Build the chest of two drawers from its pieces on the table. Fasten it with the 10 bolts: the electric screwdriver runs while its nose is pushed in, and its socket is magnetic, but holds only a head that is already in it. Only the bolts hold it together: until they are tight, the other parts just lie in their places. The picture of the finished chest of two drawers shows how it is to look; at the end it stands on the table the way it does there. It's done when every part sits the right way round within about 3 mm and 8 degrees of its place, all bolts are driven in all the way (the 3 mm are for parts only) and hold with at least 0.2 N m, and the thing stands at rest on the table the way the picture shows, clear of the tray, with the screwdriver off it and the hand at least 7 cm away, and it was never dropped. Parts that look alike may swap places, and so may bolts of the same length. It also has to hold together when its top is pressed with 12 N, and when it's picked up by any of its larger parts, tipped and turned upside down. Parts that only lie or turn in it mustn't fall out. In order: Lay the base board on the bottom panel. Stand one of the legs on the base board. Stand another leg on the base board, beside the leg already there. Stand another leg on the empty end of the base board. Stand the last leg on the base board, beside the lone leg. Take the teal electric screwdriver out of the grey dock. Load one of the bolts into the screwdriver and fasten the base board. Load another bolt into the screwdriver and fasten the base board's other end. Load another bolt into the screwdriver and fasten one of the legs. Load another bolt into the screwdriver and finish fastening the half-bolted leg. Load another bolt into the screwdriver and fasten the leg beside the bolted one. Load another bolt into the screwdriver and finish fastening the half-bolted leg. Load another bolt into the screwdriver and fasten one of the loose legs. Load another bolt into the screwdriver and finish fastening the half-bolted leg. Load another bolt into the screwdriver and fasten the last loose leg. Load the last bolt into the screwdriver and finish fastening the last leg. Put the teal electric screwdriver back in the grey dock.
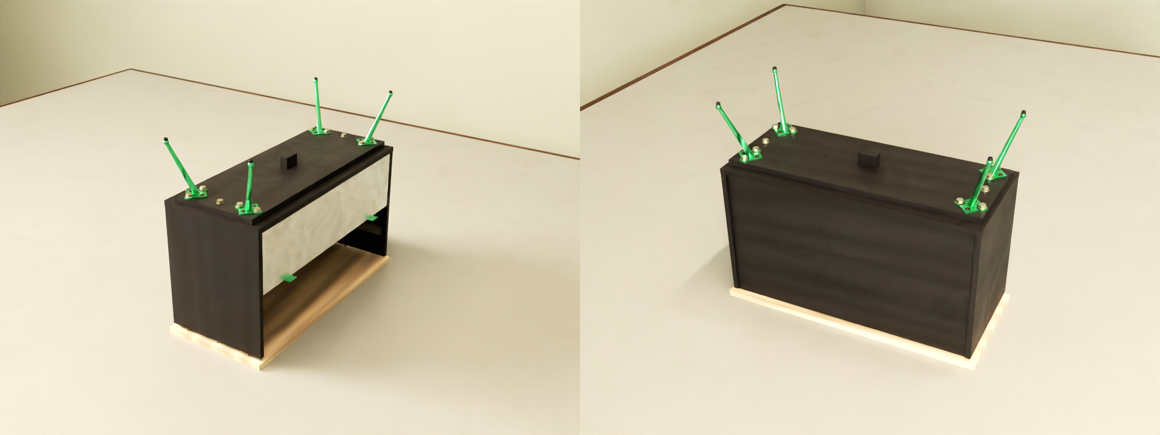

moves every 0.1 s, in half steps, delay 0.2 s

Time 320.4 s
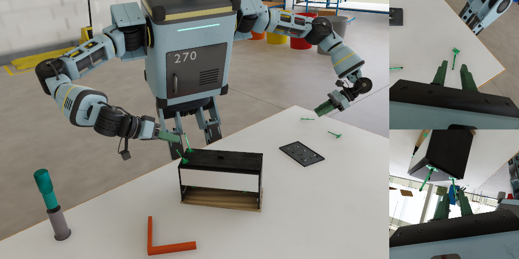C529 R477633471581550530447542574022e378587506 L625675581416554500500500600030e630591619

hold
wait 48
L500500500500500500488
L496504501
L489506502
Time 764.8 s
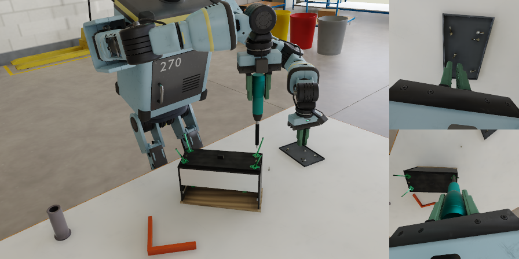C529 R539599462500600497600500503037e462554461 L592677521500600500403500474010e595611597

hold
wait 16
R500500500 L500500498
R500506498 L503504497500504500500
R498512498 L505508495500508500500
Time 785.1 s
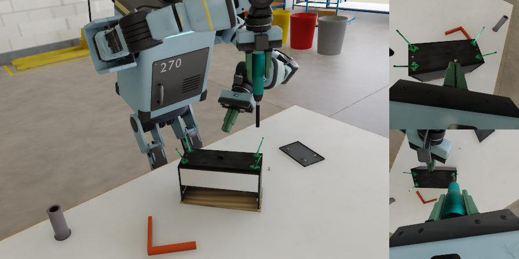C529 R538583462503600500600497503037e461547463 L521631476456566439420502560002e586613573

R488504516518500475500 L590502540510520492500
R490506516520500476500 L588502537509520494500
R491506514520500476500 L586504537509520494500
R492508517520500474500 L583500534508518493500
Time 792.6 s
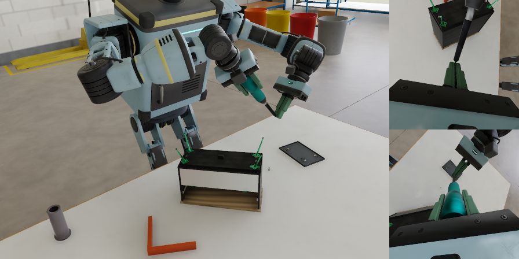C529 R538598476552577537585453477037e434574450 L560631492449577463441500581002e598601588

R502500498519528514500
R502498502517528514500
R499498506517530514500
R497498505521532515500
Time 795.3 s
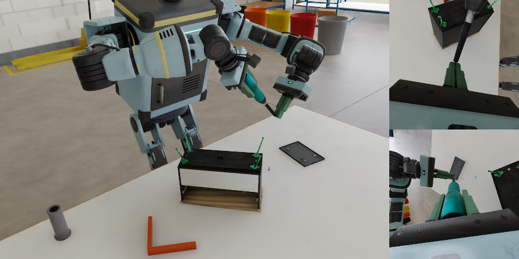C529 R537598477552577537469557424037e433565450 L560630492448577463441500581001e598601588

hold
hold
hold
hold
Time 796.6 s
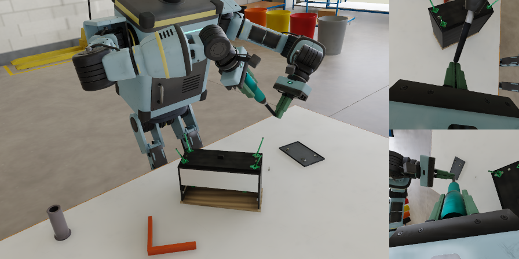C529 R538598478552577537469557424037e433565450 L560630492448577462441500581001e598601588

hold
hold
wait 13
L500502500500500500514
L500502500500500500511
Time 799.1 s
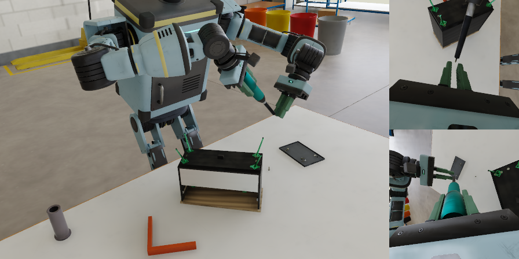C529 R536596476551578537468556424037e432564450 L562630494450579463445504583012e599600589

R484472458488500520500e515458507 L550556513486552462500
R490476453483500523500 L555568512486560458500
R494478452482500525500 L555572512488562459500
R496480452482500525500 L554568514490564459500
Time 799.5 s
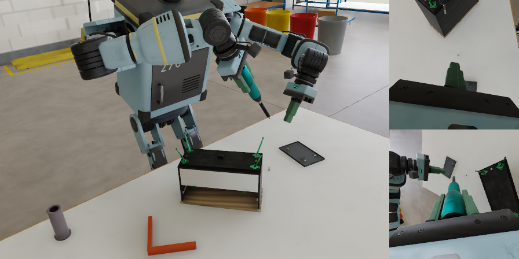C529 R533590467540587529461544419037e435556451 L572641497460587472481522596000e599600589

R498484453482500525500 L556564516492566459500
R499490455482500527500 L557562512496568462500
R499492457482500527500 L553564509499568465500
R501494457480500524500 L551564509503570468500
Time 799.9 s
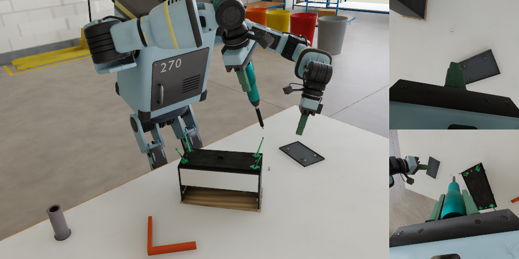C529 R532587457521596517455525414036e445549455 L585656499476595483536525590000e598600586

R501496457480500524500 L552564513504572470500
R500508463485500521500 L553560511505568475500
R500520471488500516500 L551552509507562477500
R498536481492500510500 L540538504508550481500
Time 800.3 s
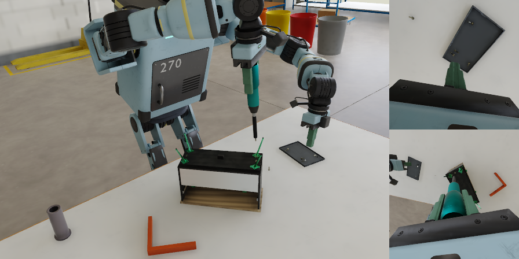C529 R532587448503600504452505413037e456545460 L596670502491599494580511559000e596601581

R496548491 L526528502507534487500
R499548496500500502500 L514516501503516495500
R502540498 L504506501500506498500
R502526500
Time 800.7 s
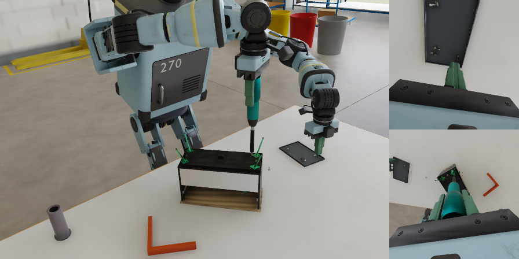C529 R532597445498600501452500412037e458549460 L603676502500600500593500536000e594602577

R500518502
R498508500
hold
hold
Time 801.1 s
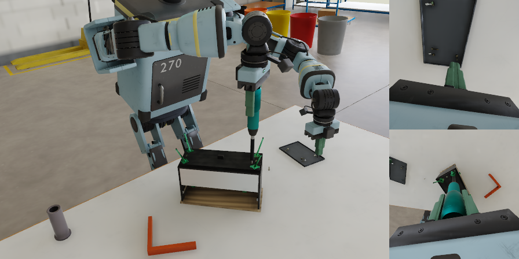C529 R532602445498600501452500412037e458552459 L603676502500600500594500535000e594602577

hold
hold
hold
hold
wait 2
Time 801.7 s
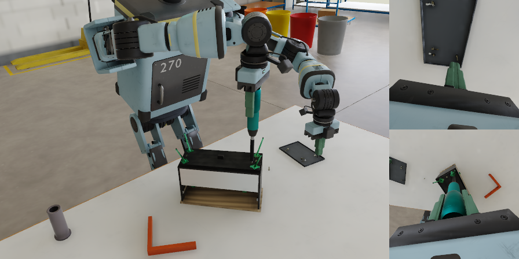C529 R532602445498600501452500412037e458552459 L603676502500600500594500535000e594602577

hold
hold
hold
hold
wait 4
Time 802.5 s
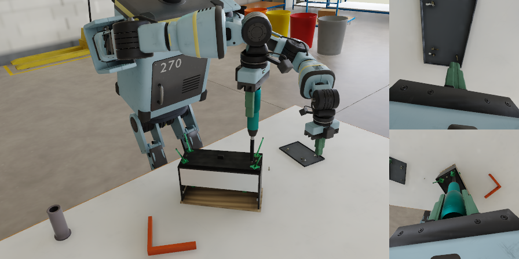C529 R532602445498600501452500412037e458552459 L603676502500600500594500535000e594602577

hold
hold
hold
hold
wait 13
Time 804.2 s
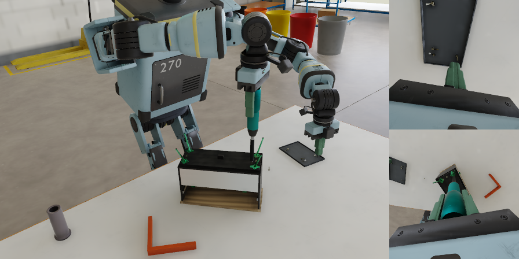C529 R532602445498600501452500412037e458552459 L603676502500600500594500535000e594602577

hold
hold
hold
hold
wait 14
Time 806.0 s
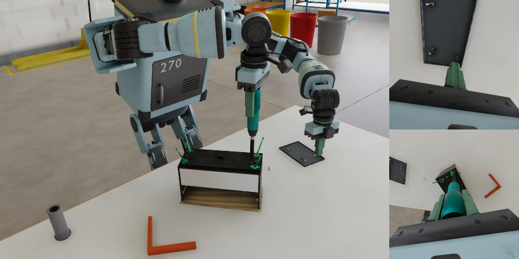C529 R532602445498600501452500412037e458552459 L603676502500600500594500535000e594602577

hold
hold
hold
hold
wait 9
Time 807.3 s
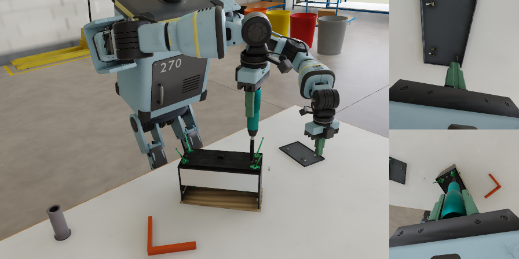C529 R532602445498600501452500412037e458552459 L603676502500600500594500535000e594602577

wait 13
R498504500 L499502504
R498510502 L498506508
R498512502 L497512514
R500510502 L495514515
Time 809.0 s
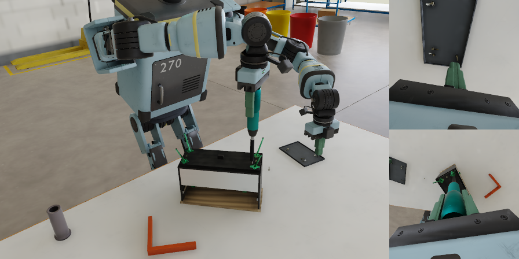C529 R532602445498600501452500412037e457552459 L602677503500600500594500535000e594602577

R499506504 L495514513
L496514507
R501504504 L500510502
R501504504 L502506498
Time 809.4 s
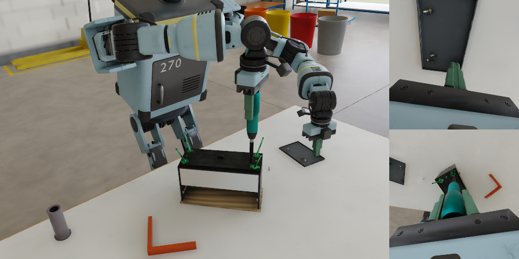C529 R532604445498600500452499412037e457552459 L601680506500600500594500535000e594604580

R500504502 L500506498
R498502498 L496504501
R497504493 L489504502
R497504493 L485504503
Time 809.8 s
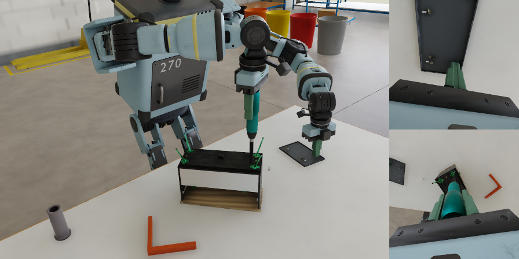C529 R531604446498600500452499412037e457552459 L601680506500600500594500535000e594604579

R499504496 L481504504
R504502499 L481504504
R508504502 L483504504
R507504504 L485506503
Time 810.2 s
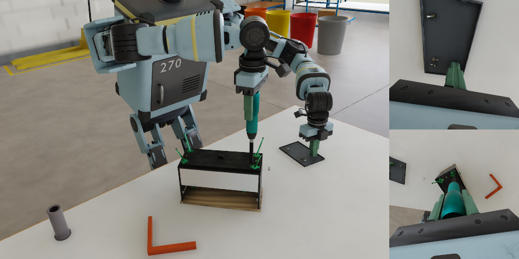C529 R531604445499600502452501412037e457553459 L598680506500600500594500535000e594604580

R502504502 L487504501
R496502501 L491504502
R492498500 L498498502
R492494500 L500490498500500500514
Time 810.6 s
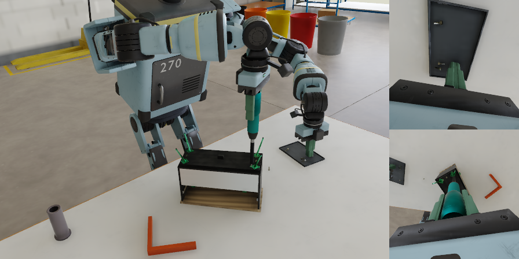C529 R532605445498600500452499412037e457553459 L595681507500600500594500535000e594605581

R496496499 L506488493500500500510
R500498498 L513488486
R507498497 L520486482
R507498497 L523488478
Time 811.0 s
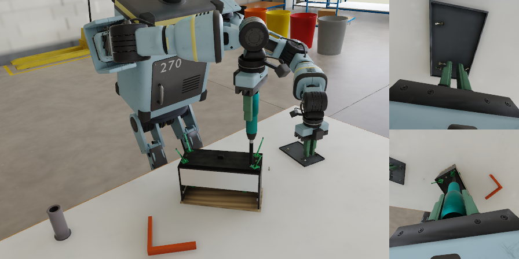C529 R531604445499600501452500412037e456553458 L596679506500600500594500535010e594604580

R504498501 L520492482
R499498504498500500500 L513496488
R494498507 L505498495
R494498507
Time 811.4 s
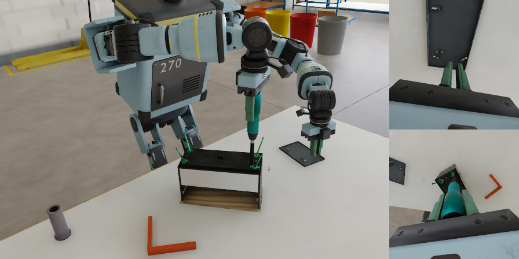C529 R532604445498600501452500412037e457553459 L600677502500600500594500535010e593602576

hold
hold
R500500498
hold
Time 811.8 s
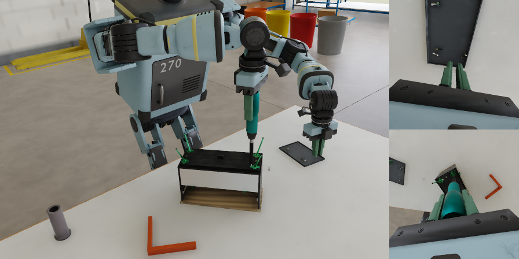C529 R531604446499600500452499412037e456553458 L601677501500600500594500535010e593602576

R500500498
hold
hold
hold
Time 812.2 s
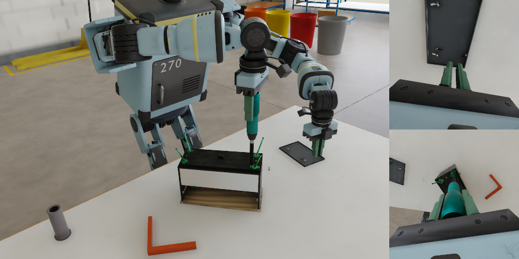C529 R532605445498600500452499412037e457553459 L601677501500600500594500535010e593602576

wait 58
L500500500500500500505
R498502500 L500500502500492500500
R498506500 L499500504500482500497
R498508500 L500500508500468500500
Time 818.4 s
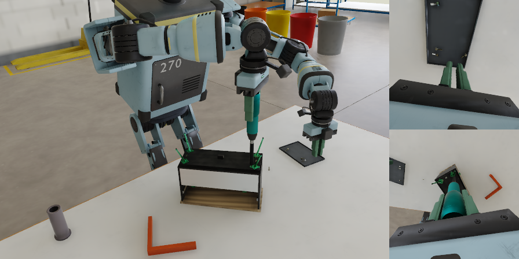C529 R532605445498600500452499412037e457553458 L601677501500600500593500536015e593602576

R498510502 L500500510500456500500
R498512502 L500500510500444500500
Re502498502 L498498510500436500500
R498510500 L500498508500438500500
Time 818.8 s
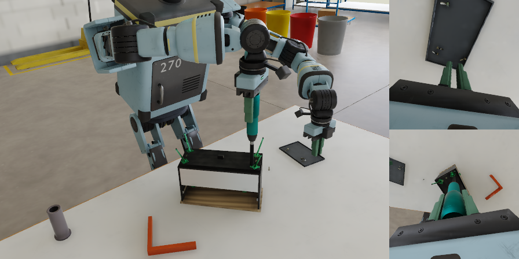C529 R532606445499600500452499412037e456554458 L601677503500600500580500560012e594603578

L501498506500446500500
L500502508500460500500
R498508500 L501496504498474500500
L502498502500488500500
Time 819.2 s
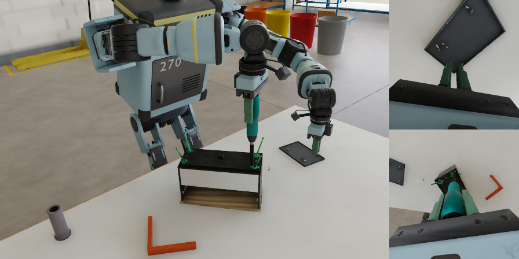C529 R532606445499600500452499412037e456553458 L600677505500600500548500588012e594604580

hold
R498510498
L500500498500500500500
hold
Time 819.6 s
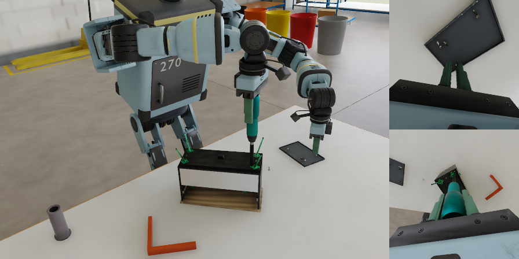C529 R532606445499600500452500412037e456553458 L601676506500600500540500591012e594604580

R498510500
R498512500
hold
R498512500
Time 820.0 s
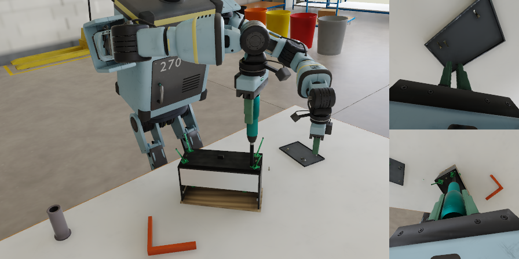C529 R532607445499600500452500412037e456553458 L601676506500600500540500592012e594604580

hold
hold
hold
R500512500
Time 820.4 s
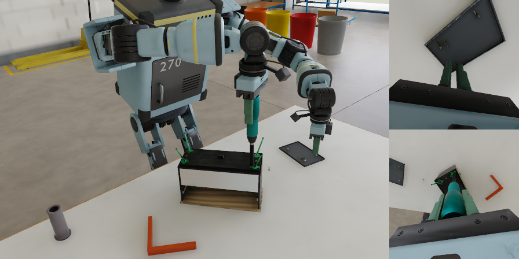C529 R532607445499600500452500412037e456553458 L601676506500600500540500591012e594604580

hold
L500500500
hold
hold
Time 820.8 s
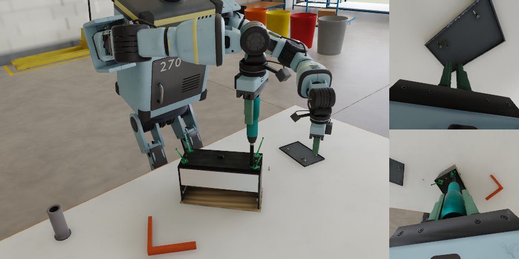C529 R532607445499600500452499412037e457554459 L601676506500600500540500591012e594604580

R500512500
hold
hold
hold
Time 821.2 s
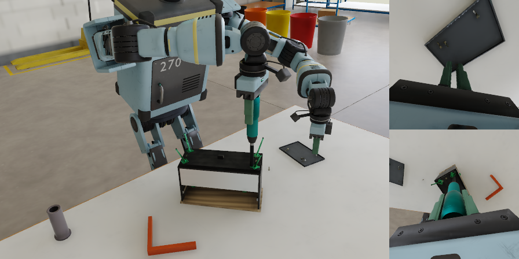C529 R532607445499600500452499412037e457554459 L601676506500600500540500591012e594604580

hold
hold
R498512500
hold
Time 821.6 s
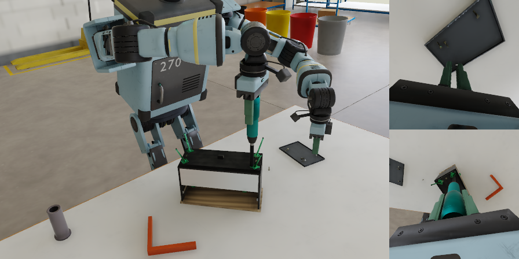C529 R532607445498600500452499412037e457554459 L601676506500600500540500591012e594604580

R498512498
R498512498
hold
hold
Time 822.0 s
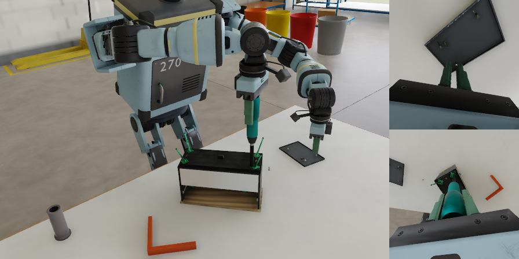C529 R532607445499600500452500412037e457554458 L601676506500600500540500591012e594604580

hold
hold
R498512500
R500512500
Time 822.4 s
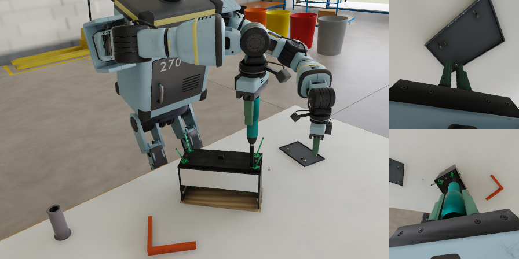C529 R532608445499600500452500412036e456554458 L601676506500600500540500591012e594604580

hold
hold
hold
hold
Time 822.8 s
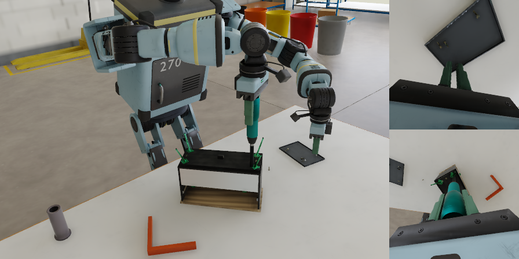C529 R532608445499600500452499412037e457554458 L601676506500600500540500591012e594604580

hold
hold
hold
hold
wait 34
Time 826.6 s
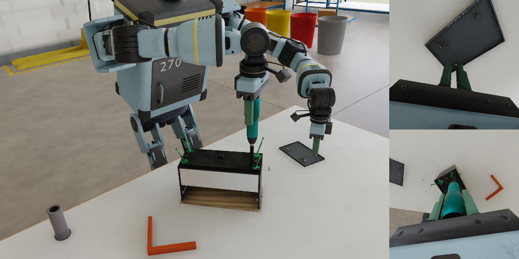C529 R532608445499600500452499412037e457554458 L601676506500600500540500591012e594604580

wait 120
L498500500500494500500
L496500499500484500500
L494502499500468500500
L488502499500452500500
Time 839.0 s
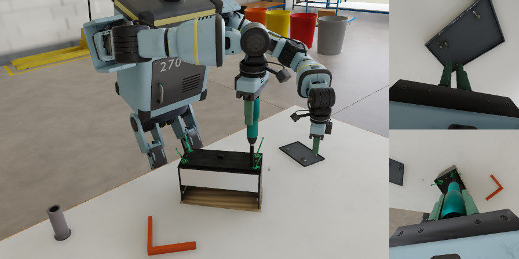C529 R532608445499600500452499412037e457554458 L600676506500600500537500593012e594604580

L483502503500440502500
L483500503500432502500
L483500503500428500500
L481500502500428500500
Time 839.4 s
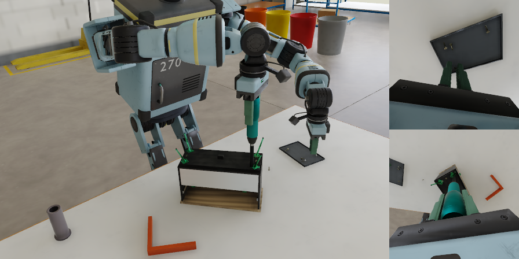C529 R532608445499600500452499412037e457554458 L598676506500600500500500600012e593606582

L484500501500432500500
L486500499500438500500
L488502499500452500500
L492502500500468500500
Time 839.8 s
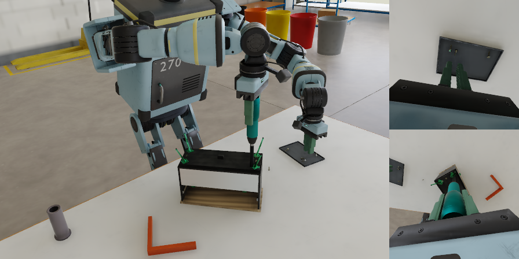C529 R532608445499600500452499412037e457554458 L594676506500600500450500587012e593608583

L496502499500482500500
hold
hold
hold
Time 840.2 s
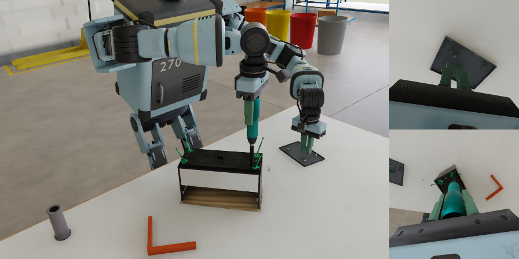C529 R532608445499600500452499412037e457554458 L592676506500600499432501574012e592609583

hold
hold
hold
hold
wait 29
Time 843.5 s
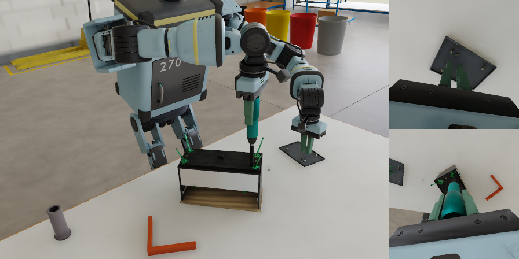C529 R532608445499600500452499412037e457554458 L592676506500600499433501574012e592609583

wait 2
L500502500
L500504498
L499506496502498500500
L495510495
L495512495
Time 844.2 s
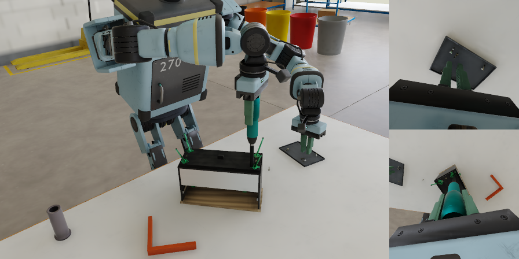C529 R532608445499600500452499412037e457554458 L592677506500600500433501574012e592609582

L497516495
L499516496
L498516498
L498514498
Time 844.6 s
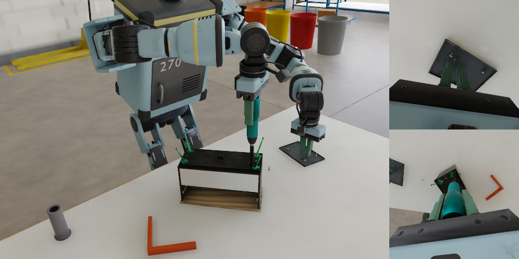C529 R532608445499600500452499412037e457554458 L591680505500600500432500573012e591610581

L500510500
L500506500
L500504500
L500504500502498500488
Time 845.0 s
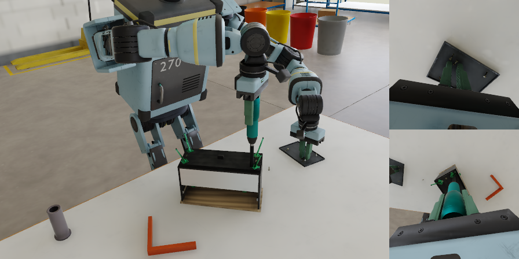C529 R532608445499600500452499412037e457554458 L591682505500600500432500573012e590611580

hold
hold
hold
hold
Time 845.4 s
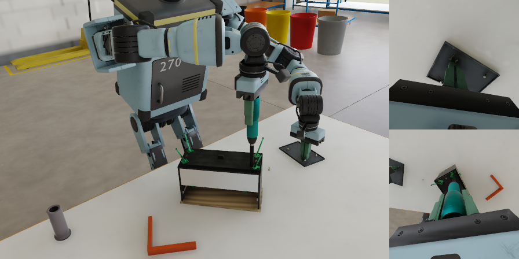C529 R532608445499600500452499412037e457554458 L591682505500600501431499573002e590611580

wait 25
L500504500
L500498500
L498488498500500502500
L490472492495500503500
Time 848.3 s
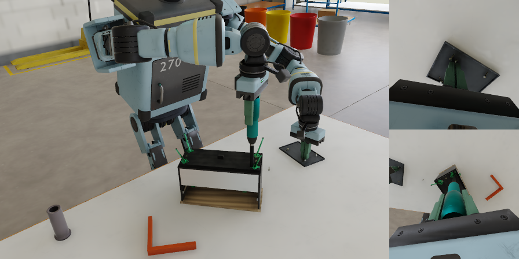C529 R532608445499600500452499412037e457554458 L591682505500600501431499573002e590611580

L474460486493498505500
L451456479488496508500
L429454470481492510500
L417454468479492514500
